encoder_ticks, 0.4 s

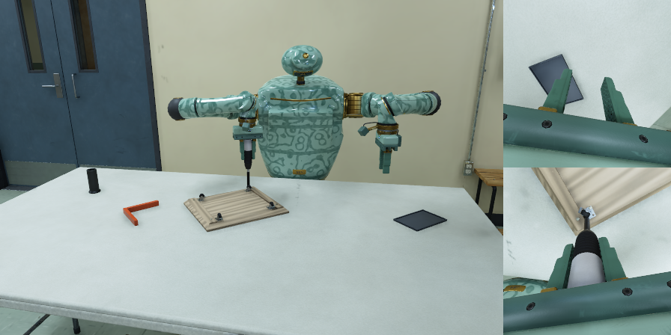R joints 110 58 -83 140 -120 117 29, 371 -209 159, 2 -1 -100, 26 -97 1, 31. L joints 116 51 -94 99 -121 115 -80, 542 272 169, 1 1 -100, -100 0 -1, 40. Torso joints 198. Base. Camera 1825 -62 578, -95 -9 -30, -9 100 -2
3303,2702,1102,3641,680,3384,2376,31,3368,2628,981,3178,671,3357,1142,40,198,0,0,2048

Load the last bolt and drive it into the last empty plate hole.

3297,2704,1098,3641,678,3379,2375,1,3369,2627,981,3178,671,3357,1142,40,198,0,0,2048
